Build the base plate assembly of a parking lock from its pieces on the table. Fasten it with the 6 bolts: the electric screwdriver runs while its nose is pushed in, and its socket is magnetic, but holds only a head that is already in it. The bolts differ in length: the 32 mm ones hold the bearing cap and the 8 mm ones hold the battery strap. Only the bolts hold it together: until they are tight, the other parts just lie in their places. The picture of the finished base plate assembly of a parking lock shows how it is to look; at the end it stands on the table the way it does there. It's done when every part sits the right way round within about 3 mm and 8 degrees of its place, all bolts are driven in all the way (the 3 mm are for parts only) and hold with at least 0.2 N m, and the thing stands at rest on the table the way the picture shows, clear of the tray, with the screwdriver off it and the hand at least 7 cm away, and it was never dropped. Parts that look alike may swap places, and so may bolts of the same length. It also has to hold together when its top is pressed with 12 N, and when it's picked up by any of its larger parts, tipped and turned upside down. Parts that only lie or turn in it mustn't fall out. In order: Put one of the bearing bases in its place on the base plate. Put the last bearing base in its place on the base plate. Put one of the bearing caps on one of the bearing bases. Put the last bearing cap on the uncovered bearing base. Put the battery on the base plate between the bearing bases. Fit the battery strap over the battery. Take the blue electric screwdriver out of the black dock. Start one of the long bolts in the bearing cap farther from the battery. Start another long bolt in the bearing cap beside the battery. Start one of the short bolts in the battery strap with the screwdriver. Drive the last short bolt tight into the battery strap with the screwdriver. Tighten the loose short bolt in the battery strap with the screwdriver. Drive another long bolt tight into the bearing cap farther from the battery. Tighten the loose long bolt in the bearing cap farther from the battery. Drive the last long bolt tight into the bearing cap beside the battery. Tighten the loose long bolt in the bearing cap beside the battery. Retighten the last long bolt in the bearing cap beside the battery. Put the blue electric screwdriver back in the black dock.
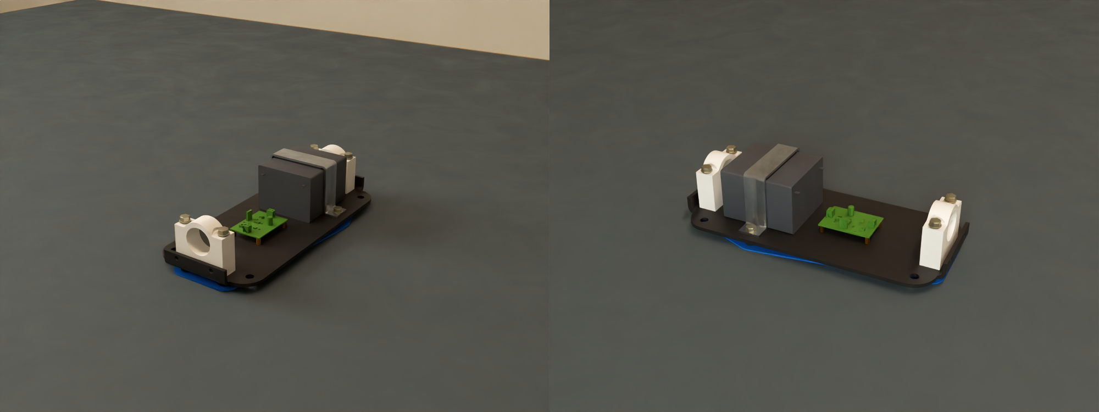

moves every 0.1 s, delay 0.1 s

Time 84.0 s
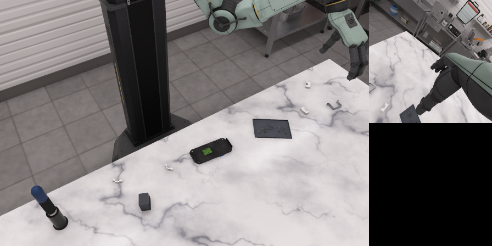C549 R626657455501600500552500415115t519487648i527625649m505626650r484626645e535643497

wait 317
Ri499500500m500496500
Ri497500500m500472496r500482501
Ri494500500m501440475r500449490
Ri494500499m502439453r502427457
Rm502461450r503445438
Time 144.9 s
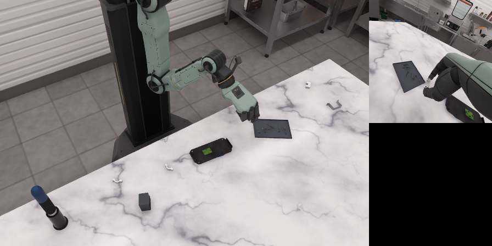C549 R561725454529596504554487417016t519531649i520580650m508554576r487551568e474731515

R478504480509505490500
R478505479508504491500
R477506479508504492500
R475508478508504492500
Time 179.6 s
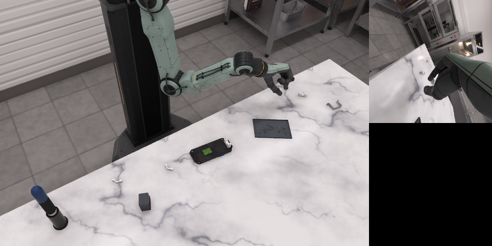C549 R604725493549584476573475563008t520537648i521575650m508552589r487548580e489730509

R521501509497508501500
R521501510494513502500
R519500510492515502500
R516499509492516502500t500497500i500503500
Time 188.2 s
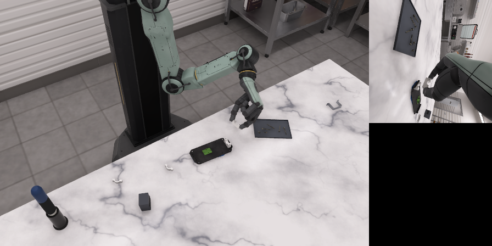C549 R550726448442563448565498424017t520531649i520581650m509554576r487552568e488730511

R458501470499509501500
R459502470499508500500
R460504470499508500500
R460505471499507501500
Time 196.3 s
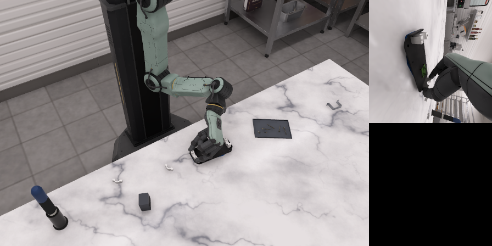C549 R511739421430562464544498410019t520530649i520583650m509554576r487552568e471731517

Rt500495500m500498508r500497507
Rm500498509r500497508
Rm499499508r500498507
Rm499500505r500499505
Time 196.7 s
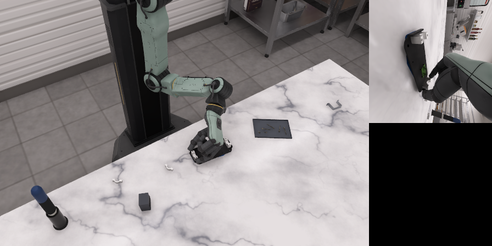C549 R511739421430562464544498410026t520525649i520588650m509552585r487549575e471731517

Rm500501504r500500503
Rr500500502
hold
hold
hold
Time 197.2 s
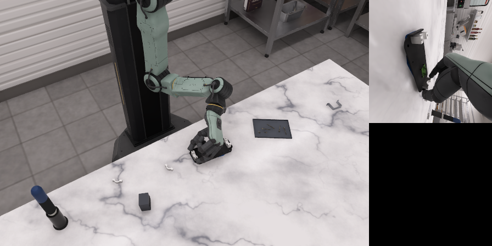C549 R511739421430562464544498410027t520524649i520588650m508553589r487548580e471731517

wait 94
R500498500
R500493500e501493500
R500486500e500484500
R500479500e500477500
R500474500e500473500
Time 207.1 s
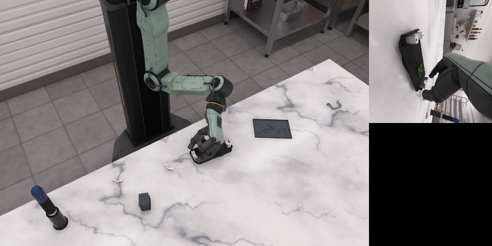C549 R511735421430562464544498410027t520524649i520588650m508553589r487548580e472728516

R500471500e500469500
R500469500501500500500e499465501
R500469500e499462501
R500472500e497461502
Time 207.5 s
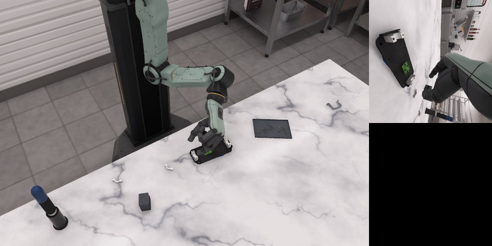C549 R511723421431562464545498410027t520524649i520588650m508553589r487548580e472717516

R500477500e496462503
R501482499e496466503
R501489499e496473503
Re496483503
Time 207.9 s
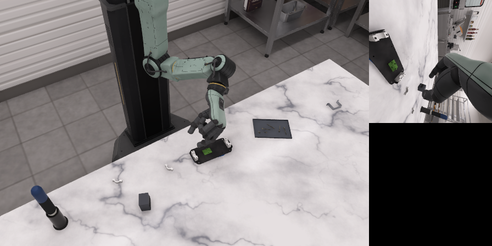C549 R511712421431562464545498410027t520524649i520588650m508553589r487548580e473708516

hold
hold
hold
R500499500
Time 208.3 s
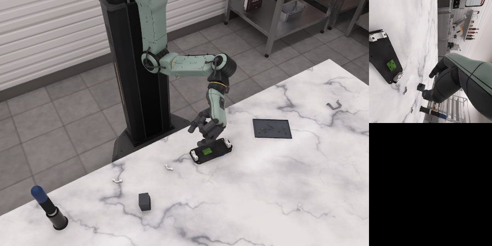C549 R511711421430562465544498410027t520524649i520588650m508553589r487548580e472703516

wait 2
Rt500499500i499501500
Rt500493501i499509501
Rt500481502i499522501
Rt500474501i500529499
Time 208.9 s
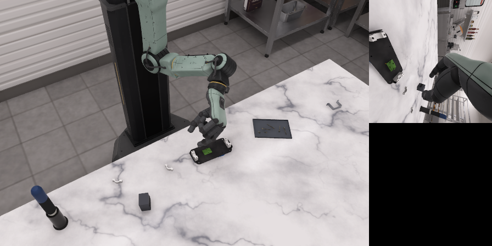C549 R511711421430562465544498410033t520520649i519594651m508553589r487548580e472703516

Rt501474499i501526497
Rt500480497i501516497
hold
hold
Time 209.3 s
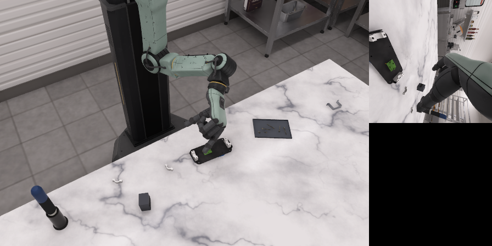C549 R511711421430562465544498410080t520490648i520625649m508553589r487548580e472703516

hold
hold
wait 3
R496501498501499498500t500507501i500497501
R488503494504497495500t500511501i500493501
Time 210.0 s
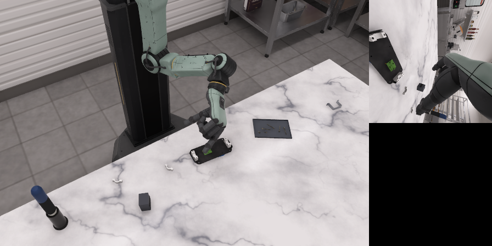C549 R511711421430562465544498410082t520487647i520624649m508553589r487548580e472703516

R482504492507495492500t500513501i500490501
R480505491508493490500t500511500i500490500
R481505491509492489500t500511500i500493499
R483505492509493489500t500510499i500494499
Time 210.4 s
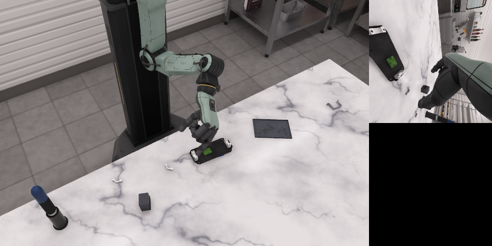C549 R505714418440573466551501414062t520501649i520612651m508553589r487548580e469703521

R485505493508493489500t500510495i500492500
R486506494508493489500t501511487i500490495
R486506494509493489500t502511482i500489490
R485507493510493488500t501505490i501490485
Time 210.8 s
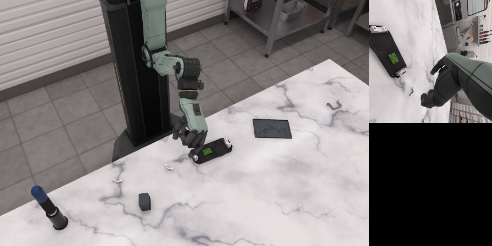C549 R498717415457586471560503420042t520515643i520602649m508553589r487548580e471703524

R485508493510493488500t501504492
R485509493510493488500i501497492
R484510492510492488500t500503497i500500501
R484512491510492488500t500506498i500496501m500500498r500500498
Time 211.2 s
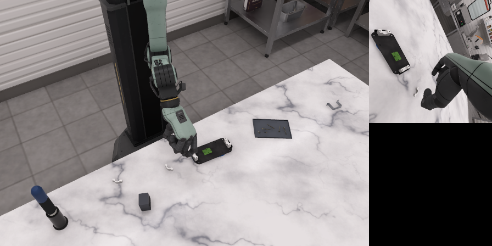C549 R492721413477595481570503428030t522523630i521591634m508553589r487548580e475703518

R484514491511492488500t501510497i501491500m500499496r500500496
R486517492510493489500t501514496i502485496
R489520494508494490500i502487496m500500496r500500496
R493520496506496493500t499490502i499507497m499500504r500500504
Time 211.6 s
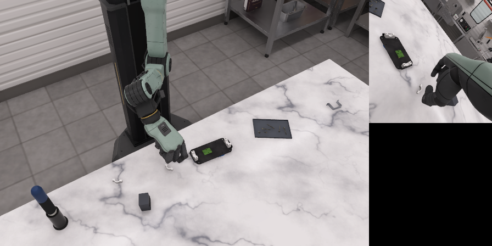C549 R486727409496600494578499438015t523533626i522582633m508552586r487548576e474703507

R497516498
R500510500i499511499m500500504r500500504
hold
R500500500
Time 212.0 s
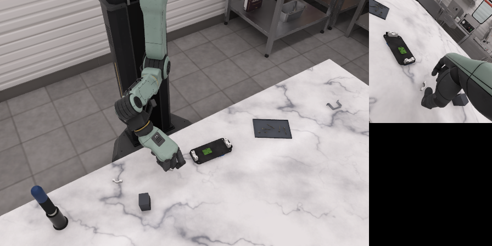C549 R485734409503600499580497440027t522524628i522589630m508552590r487548580e473703504

hold
hold
hold
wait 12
R501506500
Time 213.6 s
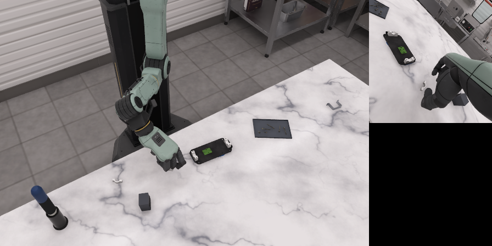C549 R485734408503600499580497440028t522523628i522589630m508552589r487548580e473703504

R501516500
R501522500499501500500
R500522500
R500518500
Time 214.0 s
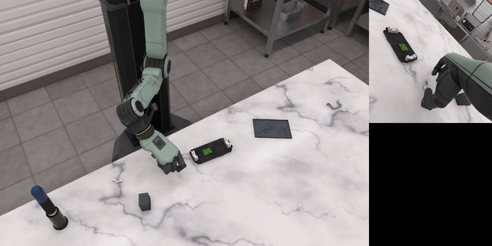C549 R485740408503600498580497440028t522523628i522589630m508552589r487548580e473703506

R500512500500500500500
R500507500
hold
hold
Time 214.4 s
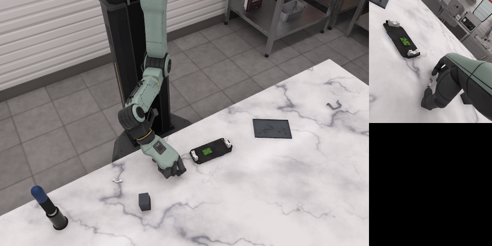C549 R485746408503600499580497440028t522523628i522589630m508552589r487548580e474703507

Rt500501500i500498500
Rt501505500i501495500
Rt501508500i501492500
Rt500510500i501490500
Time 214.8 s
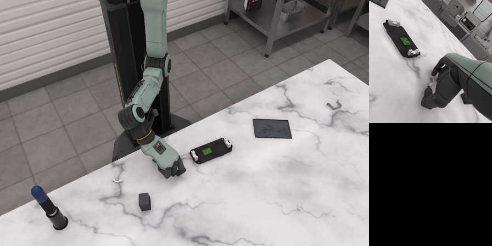C549 R485746408503600498580497440024t522526628i523586630m508552589r487548580e474703507

Rt500503500i499500500
Rt500499499i500499499m500500498r500500498
Rt500500499m500500496r500500496
Ri501496499
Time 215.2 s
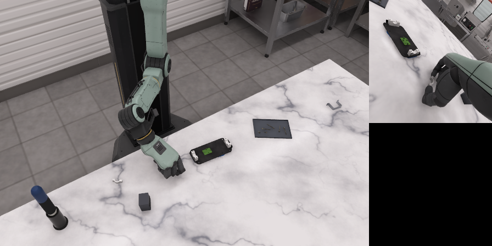C549 R485746408503600498580497440018t522530628i523582630m508552588r487548579e474703507

Rt500502500m500500496r500500496
Rt500503500i500497500m500500496r500500497
Ri500497500m500500496r500500497
Rm500500496r500501497
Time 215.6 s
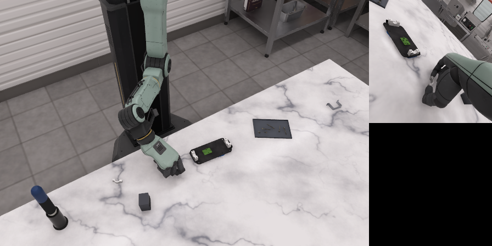C549 R485746408503600498580497440017t522530629i523581630m508552583r487548574e474703507

Rt501504499i501496499m500500496r500501497
Rm500501497
Rr500501498
hold
R501495499500501500500r500501499
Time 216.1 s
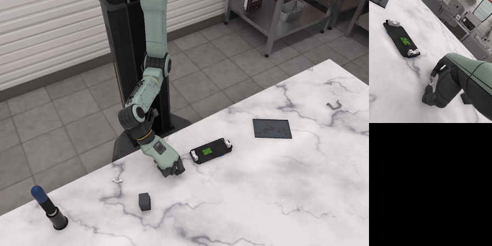C549 R485746408503600498580497440016t523531629i523581630m508553578r487550570e474703507

R502488497500502500500
R503483496500507500500
R503482497500514500500
R504483498500518500500
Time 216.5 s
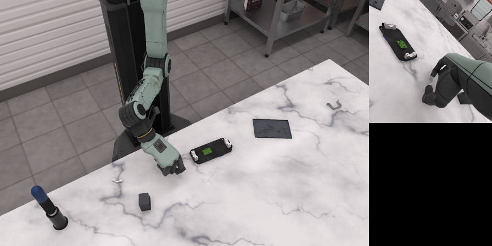C549 R486742407503600498576497435016t523531629i523581630m508553578r487551569e474703507

R504485499500518500500
R503486498500518500500
R502487497500518500500
R503488496499518500500
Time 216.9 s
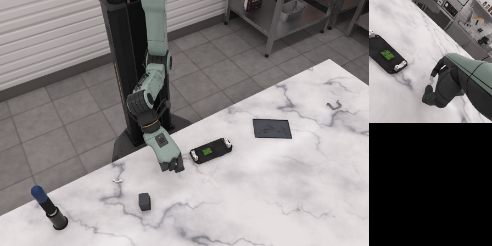C549 R487735406502600498556497417016t523531629i523581630m508553578r487551569e475703512

R504488497499518500500
R504489497500517500500
R504490497500517500500
R505491496500518500500
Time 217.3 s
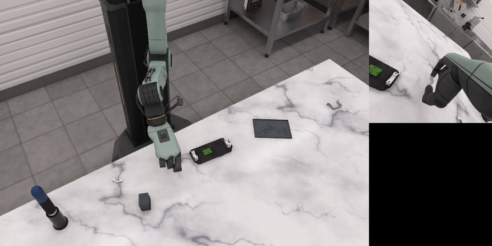C549 R489730405502600497531497405016t523531629i523581630m508553578r487551569e475703514

R506492495500518500500
R507493494500518500500
R507494494500518501500
R507496493500518501500
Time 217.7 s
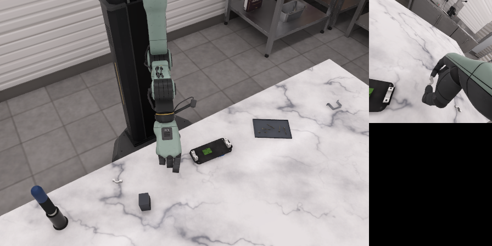C549 R491726403501600497504497400016t523531629i523581630m508553578r487551569e475703513

R508498493500517500500
R508501493500517500500
R508503493500518500500
R508505494500518500500
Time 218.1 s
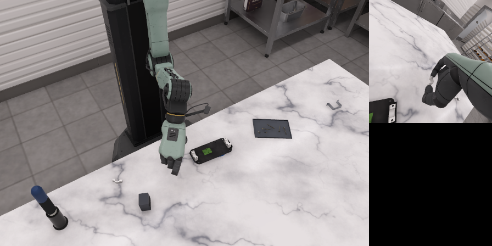C549 R494725400500600497477497403016t523531629i523581630m508553578r487551569e477703508

R507506494500518500500
R505508495500518500500
R505509495500517500500
R505510495501517500500
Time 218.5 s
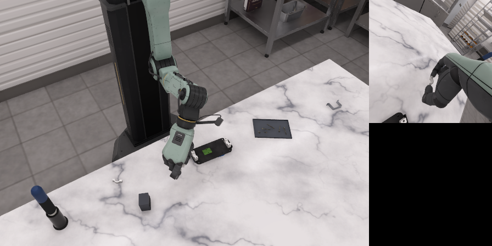C549 R497728397499600497450497413016t523531629i523581630m508553578r487551569e480702502

R505511496501518501500
R504513496500518501500
R505514496500517500500
R504516496500517500500
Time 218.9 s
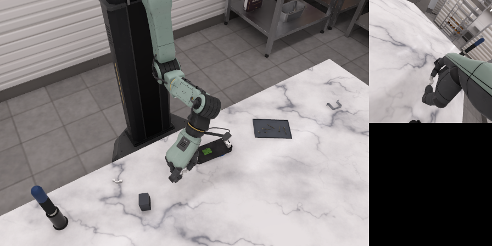C549 R499733395498600497429497430016t523531629i523581630m508553578r487551569e484701495

R504519495500516500500
R503519495500511500500
R503516497
R502510498
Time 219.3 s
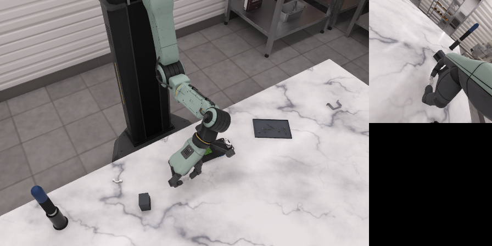C549 R501741393498600498415497448016t523531629i523581630m508553578r487551569e488699489

hold
hold
hold
hold
hold
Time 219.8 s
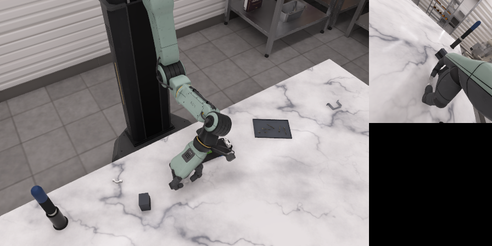C549 R501744393498600498415497448016t523531629i523581630m508553578r487551569e488699489

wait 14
R500500500501501500500
R500503500503501502500
R501505500505501504500
R501506501504501503500
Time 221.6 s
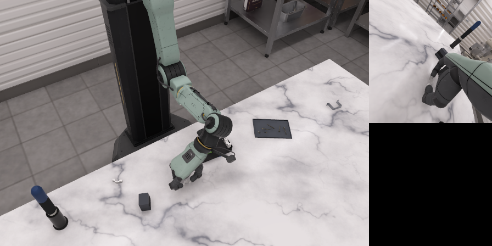C549 R501745393496600501414497449016t523531629i523581630m508553578r487551569e488699488

R501504501
R500503501
R500501500
hold
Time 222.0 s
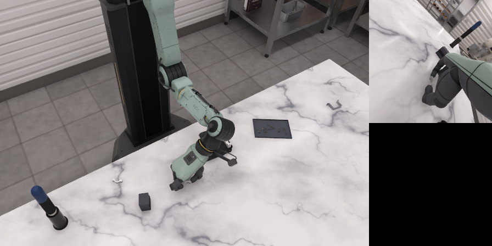C549 R502746393494600504414497449016t523531629i523581630m508553578r487551569e490698486

hold
hold
hold
Rt500503499i500496499
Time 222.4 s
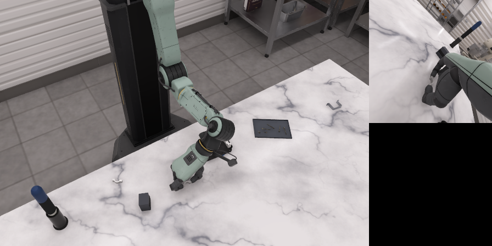C549 R502746393494600504414497449016t523531629i523581630m508553578r487551569e490698486

Rt500501500i500498500
Rt500499500i501500500
Ri500501500
Rt500499500
Rt500499500i500501500
Rt500498500i500502500
Rt500493501i499507499m500500502r500499502
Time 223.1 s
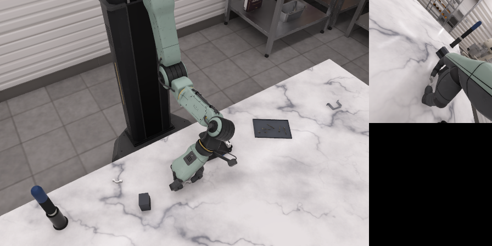C549 R502746393494600504414497449019t523529629i523582631m508553578r487551569e490698486

Rt500494500m500499506r500498506
Rt499497500i499504500m500499508r500499507
Rt499499499m500500507r500499507
Rm500500505
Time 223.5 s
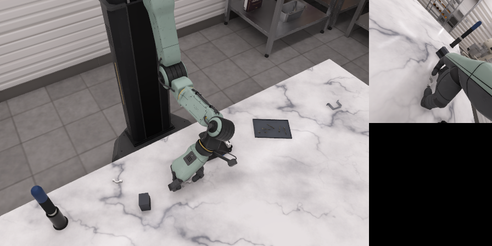C549 R502746393494600504414497449027t522524629i522589630m508552585r487549576e490698486

Rm500500503r500500503
hold
Rm500500501
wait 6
R500494500
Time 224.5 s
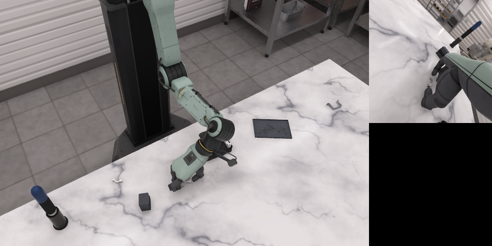C549 R502746393494600504414497449027t522524628i522589631m508552589r487549579e490698486

R501485500501499500500
R501484499505496499500
R500489498510491498500
R500493497512488498500
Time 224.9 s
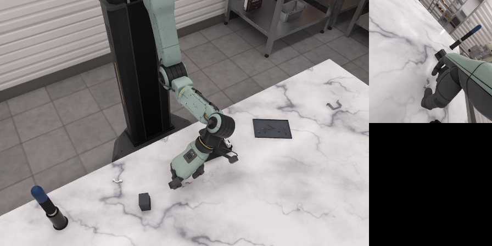C549 R502741393495600509416500445027t522524628i522589631m508552589r487549579e490698485

R500495497512487498500
R500496498511487497500
R499496499511487497500
R499496499510487497500
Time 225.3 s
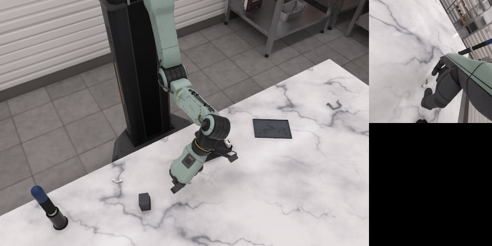C549 R502739393495597525429514431027t522524628i522589631m508552589r487549579e490696480

R500496498510486496500
R500496498510486496500
R500497499509486496500
R501497499508485495500
